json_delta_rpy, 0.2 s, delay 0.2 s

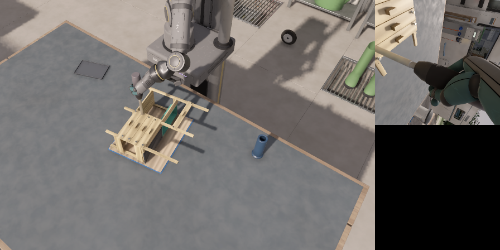R 431 78 251, -6 -79 -61, 100 0 -9, 0, tips 11 41 102, 17 45 102, 5 29 99. Base. Camera 972 724 1138, -48 -35 -81, -60 80 1

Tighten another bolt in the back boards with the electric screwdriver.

{"arm": {"position": {"x": 0.2, "y": -0.2, "z": -0.4}, "rotation": {"roll": 0.8, "pitch": 0.3, "yaw": -0.1}}}
